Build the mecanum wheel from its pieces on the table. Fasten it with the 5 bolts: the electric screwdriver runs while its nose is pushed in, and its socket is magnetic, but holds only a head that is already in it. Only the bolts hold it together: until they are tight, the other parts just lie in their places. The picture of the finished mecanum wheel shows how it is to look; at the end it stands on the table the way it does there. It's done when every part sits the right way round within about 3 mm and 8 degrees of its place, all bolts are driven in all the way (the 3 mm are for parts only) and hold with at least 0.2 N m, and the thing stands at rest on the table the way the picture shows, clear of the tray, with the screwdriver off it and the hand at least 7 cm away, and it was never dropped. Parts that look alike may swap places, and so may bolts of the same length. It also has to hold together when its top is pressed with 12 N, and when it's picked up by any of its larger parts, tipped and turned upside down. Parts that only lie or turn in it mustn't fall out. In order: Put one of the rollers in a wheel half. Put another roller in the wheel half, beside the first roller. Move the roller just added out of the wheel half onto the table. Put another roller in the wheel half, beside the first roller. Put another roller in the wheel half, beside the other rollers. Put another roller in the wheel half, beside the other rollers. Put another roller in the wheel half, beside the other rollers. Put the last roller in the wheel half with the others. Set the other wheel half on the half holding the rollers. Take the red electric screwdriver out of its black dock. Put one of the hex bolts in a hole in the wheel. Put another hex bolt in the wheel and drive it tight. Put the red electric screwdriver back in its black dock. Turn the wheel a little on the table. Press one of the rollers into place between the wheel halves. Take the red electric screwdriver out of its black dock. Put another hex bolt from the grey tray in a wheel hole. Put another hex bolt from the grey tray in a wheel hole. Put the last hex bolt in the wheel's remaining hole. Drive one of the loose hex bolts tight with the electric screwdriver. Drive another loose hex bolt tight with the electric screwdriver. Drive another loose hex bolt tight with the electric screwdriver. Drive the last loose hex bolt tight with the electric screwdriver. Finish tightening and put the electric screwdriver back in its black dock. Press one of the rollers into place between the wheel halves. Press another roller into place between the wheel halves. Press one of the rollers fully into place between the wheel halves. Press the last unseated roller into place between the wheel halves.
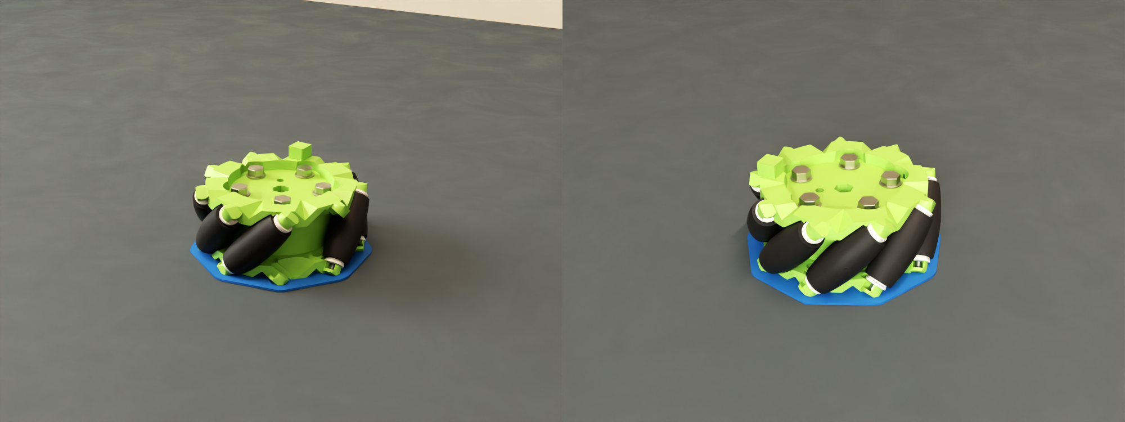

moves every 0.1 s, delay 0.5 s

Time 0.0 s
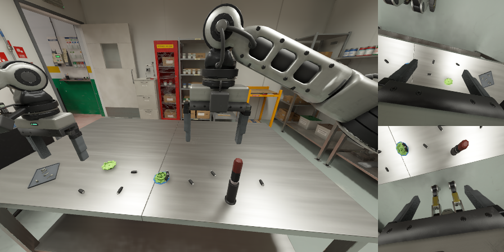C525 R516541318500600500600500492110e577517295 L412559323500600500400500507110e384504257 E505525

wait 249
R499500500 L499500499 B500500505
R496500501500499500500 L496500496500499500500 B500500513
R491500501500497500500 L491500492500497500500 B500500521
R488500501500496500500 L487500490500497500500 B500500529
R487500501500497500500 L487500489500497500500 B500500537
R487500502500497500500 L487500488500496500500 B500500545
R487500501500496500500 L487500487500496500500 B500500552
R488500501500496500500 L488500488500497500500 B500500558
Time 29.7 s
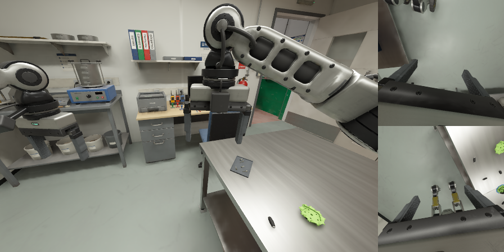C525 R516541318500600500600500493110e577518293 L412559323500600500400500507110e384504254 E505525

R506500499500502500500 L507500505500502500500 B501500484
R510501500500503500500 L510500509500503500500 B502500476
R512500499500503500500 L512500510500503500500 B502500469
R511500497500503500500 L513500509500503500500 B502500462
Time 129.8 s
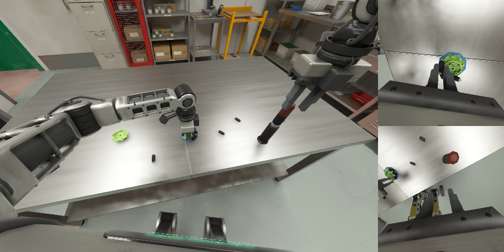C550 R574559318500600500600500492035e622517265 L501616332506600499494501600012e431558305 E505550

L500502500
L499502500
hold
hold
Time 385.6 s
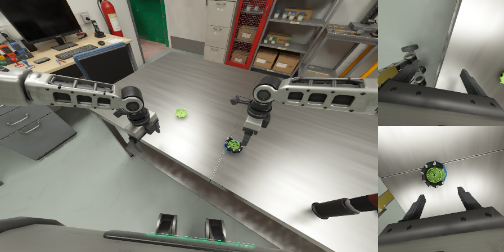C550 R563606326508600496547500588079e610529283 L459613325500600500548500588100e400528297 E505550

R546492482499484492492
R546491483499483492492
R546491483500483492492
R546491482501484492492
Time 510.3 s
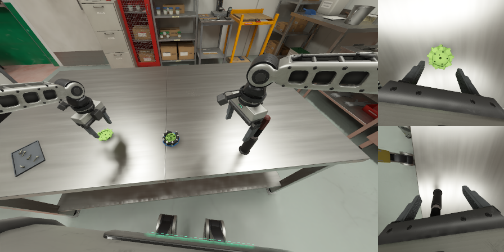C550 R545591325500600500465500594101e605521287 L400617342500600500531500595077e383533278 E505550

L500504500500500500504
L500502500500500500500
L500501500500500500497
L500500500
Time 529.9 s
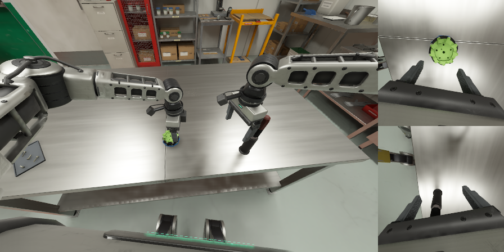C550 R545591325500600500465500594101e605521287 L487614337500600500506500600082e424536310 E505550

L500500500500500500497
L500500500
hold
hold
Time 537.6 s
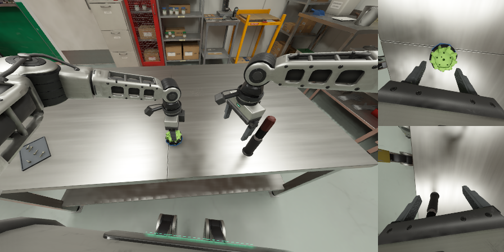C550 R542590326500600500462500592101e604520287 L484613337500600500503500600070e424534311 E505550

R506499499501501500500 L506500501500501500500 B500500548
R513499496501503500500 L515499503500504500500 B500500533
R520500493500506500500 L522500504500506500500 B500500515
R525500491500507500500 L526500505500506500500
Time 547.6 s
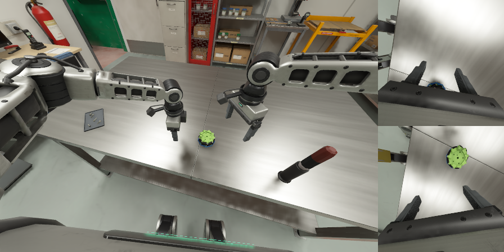C550 R545589325500600500464500593104e605521287 L487614337500600500505500600070e425536310 E505550

R537485473499503500491e526498459
R536486473
R536486472500502500492
R536485472500503499500
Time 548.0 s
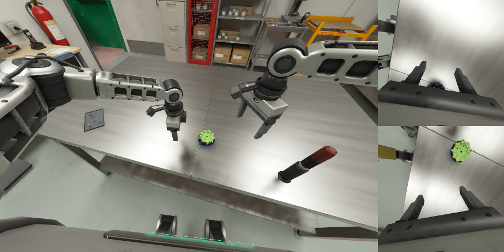C550 R553581319500600500466500594088e613518279 L487614337500600500505500600070e425536310 E505550

R535485472499503499495
R531487474499503500500
R528489478
R522492484499501499500
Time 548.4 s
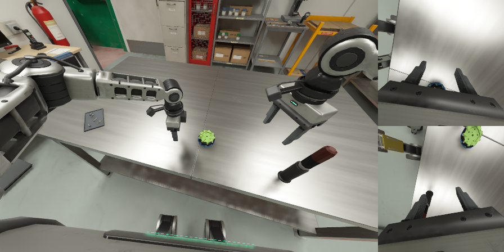C550 R568575308500600500470500595071e624518262 L487614337500600500505500600070e425536310 E505550

R515495490499501499500
R508498495
R503499498500500500503
R500500499500500500500
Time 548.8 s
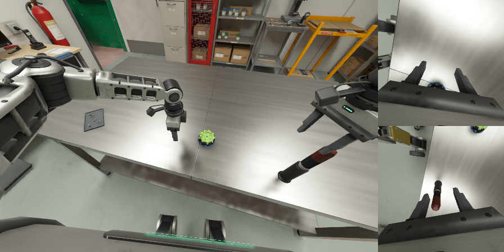C550 R583568296500600500474500596058e631522242 L487614337500600500505500600070e425536310 E505550

R499500500500500500495
hold
hold
R500500500500500500505
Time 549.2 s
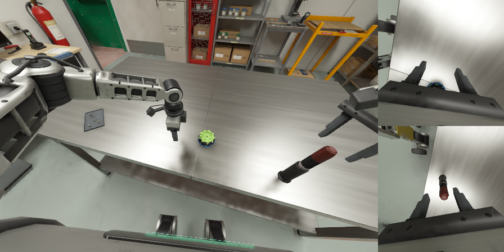C550 R590566291500600500475500597058e632525234 L487614337500600500505500600070e425536310 E505550

hold
hold
hold
hold
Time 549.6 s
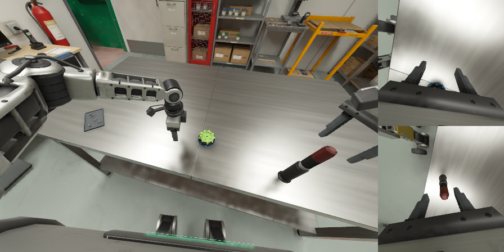C550 R590566291500600500475500597061e632525234 L487614337500600500505500600070e425536310 E505550

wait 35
R502501501500499500500
R505502502500495500500
R509505503500491500500
R513511505500487500500
R514517506500485500500
R512523505500485500500
R509526504500489499500
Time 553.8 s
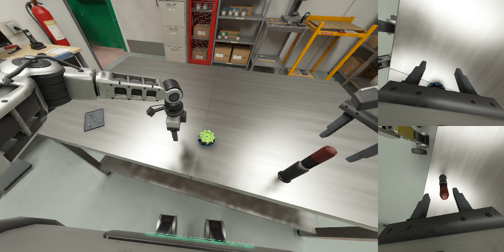C550 R590566291500600500474500597056e632525234 L487614337500600500505500600070e425536310 E505550

R504528503
R501528502500498500500
R500527500
R501524499
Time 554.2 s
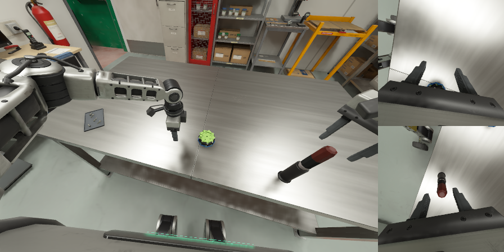C550 R596572293500600500455500589056e632527231 L487614337500600500505500600070e425536310 E505550

R501518499
R501512499
R500508499
R500504500
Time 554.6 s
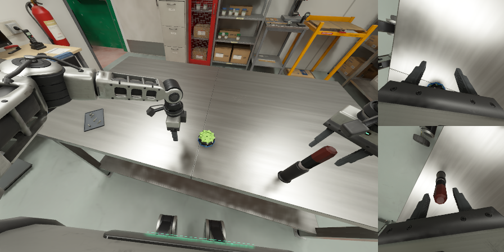C550 R597582294500600499448501586056e632528231 L487614337500600500505500600070e425536310 E505550

hold
R500500500
R500500500500500500460
R500500500500500500460
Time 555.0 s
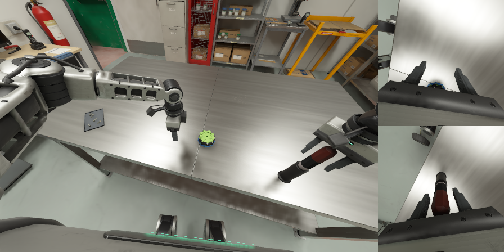C550 R598591294500600499448501586056e632529231 L487614337500600500505500600070e425536310 E505550

R500500500500500500460
R500501499500500500490
R500500499500500500490
R500500499500500500490
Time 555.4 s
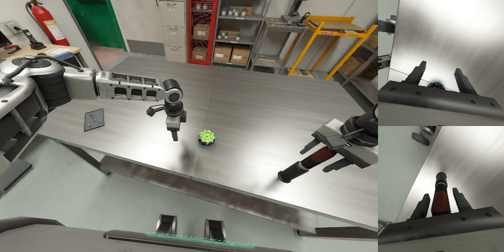C550 R598592294500600500448500586056e632529231 L487614337500600500505500600070e425536310 E505550

hold
hold
hold
hold
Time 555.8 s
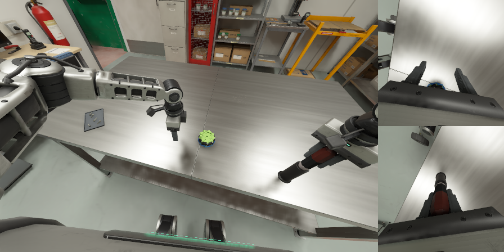C550 R597592294500600500448500586030e632529231 L487614337500600500505500600070e425536310 E505550

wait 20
R500497499
R500492499
R500482499
R500473500
R500467501
R500464501
R499463501
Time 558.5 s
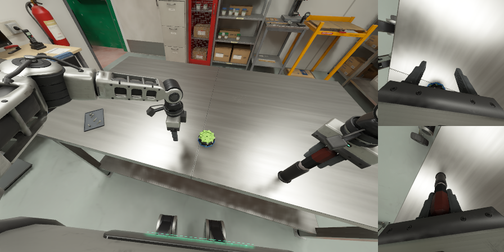C550 R597591294500600500448500586030e632529231 L487614337500600500505500600070e425536310 E505550

R499464501
R500467500
R500472499
R500480500
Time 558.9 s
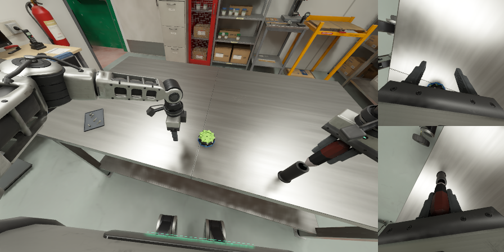C550 R597581294500600500448500586030e632528230 L487614337500600500505500600070e425536310 E505550

R501487501
R501494500
R500498500
hold
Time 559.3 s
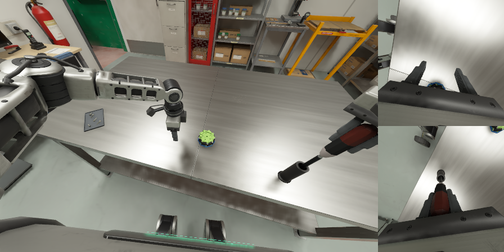C550 R597566294500600500448500586030e632526232 L487614337500600500505500600070e425536310 E505550

hold
hold
hold
hold
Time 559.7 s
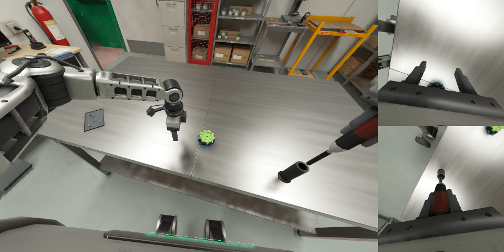C550 R598560294500600500448500586030e632525233 L487614337500600500505500600070e425536310 E505550

B499500500
B491500500
B478500500
B470500500
B473500500
B486500500
R499500503 L499502502 B498500504
R497500505 L496501501500499500500 B502500510
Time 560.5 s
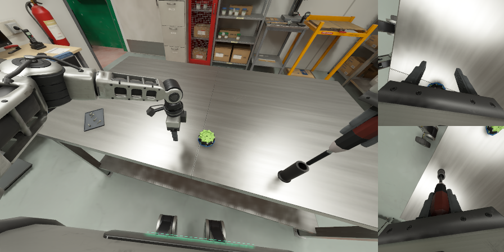C550 R597561294500600500448500586030e632525233 L487614337500600500505500600070e425536309 E505550

R494499508499498500500 L491500499500498500500 B502500519
R492498509500497500500 L488499498500497500500 B500500527
R491499511500496500500 L486500499500496500500 B500500534
R491499512500497500500 L486501498500496500500 B500500541
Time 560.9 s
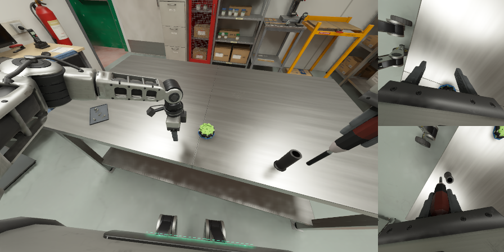C549 R598560294500600501448499586030e632525234 L487614337500600500505500600070e425536311 E505550

R491499511500497500500 L486500497500497500500 B500500548
R491499511500497499500 L486500497500497500500 B500500555
R491499510500497499500 L487500497500497500500 B500500561
R491499509501497500500 L488500498500497500500 B500500566
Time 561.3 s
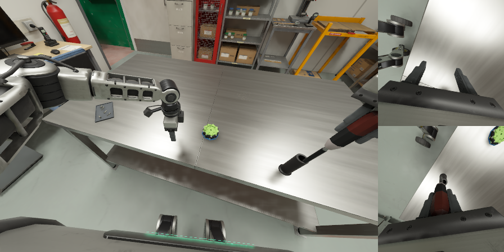C550 R595560297500600500446500584030e631524240 L483614337500600500502500600070e419535307 E505550

R492499508501497501500 L490500498500497500500 B500500571
R493498506500497500500 L491500498 B500500575
R494499506 L492500498499498500500 B500500578
R495499505500499500500 L492500498 B500500580
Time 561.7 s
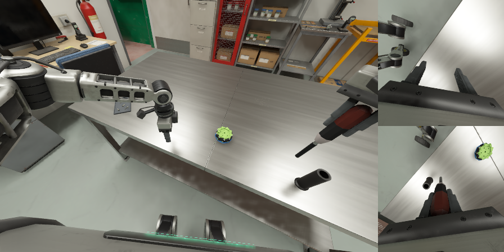C550 R591560302501600499442501581030e629522248 L477614335500600501497499600070e413535304 E505550

R495499504500498500500 L494500498500499500500 B500500583
R496499503 L496500498500499500500 B500500584
R497499503 L496500499500499500500 B500500584
L498500500500499500500 B500500584
